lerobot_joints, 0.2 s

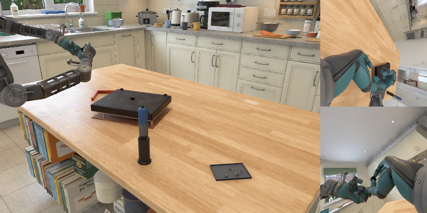R joints 9 7 -16 91 126 -47 -51, 525 6 258, 0 100 -1, 71 0 71, 5, tips 17 33 106, 18 60 108, 7 45 64, -10 42 57. L joints 57 57 -76 114 83 -20 112, 517 37 256, 1 -100 0, -71 0 71, 17, tips 17 -25 106, 17 -69 107, 6 -44 74, -10 -40 66. Torso joints 355. Base. Camera 74 -1481 521, 51 77 -38, 84 -55 -1
{"right_j1.pos": 9.4, "right_j2.pos": 7.4, "right_j3.pos": -16.0, "right_j4.pos": 91.3, "right_j5.pos": 126.4, "right_j6.pos": -46.7, "right_j7.pos": -51.4, "right_grip.pos": 5, "right_thumb_x.pos": 17.5, "right_thumb_y.pos": 32.5, "right_thumb_z.pos": 106.3, "right_index_x.pos": 18.0, "right_index_y.pos": 59.9, "right_index_z.pos": 108.1, "right_middle_x.pos": 6.6, "right_middle_y.pos": 44.7, "right_middle_z.pos": 64.4, "right_ring_x.pos": -9.8, "right_ring_y.pos": 42.0, "right_ring_z.pos": 57.5, "left_j1.pos": 57.2, "left_j2.pos": 57.2, "left_j3.pos": -76.2, "left_j4.pos": 114.3, "left_j5.pos": 83.2, "left_j6.pos": -20.1, "left_j7.pos": 112.3, "left_grip.pos": 17, "left_thumb_x.pos": 17.4, "left_thumb_y.pos": -24.7, "left_thumb_z.pos": 106.4, "left_index_x.pos": 17.1, "left_index_y.pos": -69.2, "left_index_z.pos": 107.4, "left_middle_x.pos": 6.4, "left_middle_y.pos": -43.6, "left_middle_z.pos": 73.7, "left_ring_x.pos": -9.9, "left_ring_y.pos": -40.1, "left_ring_z.pos": 65.7, "t1.pos": 355.0, "forward.pos": 0.0, "left.pos": 0.0, "turn_left.pos": 0.0}

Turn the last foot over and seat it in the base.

{"right_j1.pos": 9.4, "right_j2.pos": 7.4, "right_j3.pos": -15.9, "right_j4.pos": 91.2, "right_j5.pos": 126.4, "right_j6.pos": -46.8, "right_j7.pos": -51.4, "right_grip.pos": 0, "right_thumb_x.pos": 17.6, "right_thumb_y.pos": 35.2, "right_thumb_z.pos": 104.8, "right_index_x.pos": 18.9, "right_index_y.pos": 55.6, "right_index_z.pos": 106.0, "right_middle_x.pos": 6.6, "right_middle_y.pos": 44.4, "right_middle_z.pos": 65.0, "right_ring_x.pos": -9.8, "right_ring_y.pos": 41.2, "right_ring_z.pos": 58.1, "left_j1.pos": 55.7, "left_j2.pos": 61.2, "left_j3.pos": -74.6, "left_j4.pos": 114.4, "left_j5.pos": 94.5, "left_j6.pos": -20.2, "left_j7.pos": 100.7, "left_grip.pos": 17, "left_thumb_x.pos": 17.3, "left_thumb_y.pos": -24.6, "left_thumb_z.pos": 106.4, "left_index_x.pos": 17.2, "left_index_y.pos": -69.1, "left_index_z.pos": 107.4, "left_middle_x.pos": 6.5, "left_middle_y.pos": -43.6, "left_middle_z.pos": 73.8, "left_ring_x.pos": -9.9, "left_ring_y.pos": -40.2, "left_ring_z.pos": 65.5, "t1.pos": 355.1, "forward.pos": 0.0, "left.pos": 0.0, "turn_left.pos": 0.0}
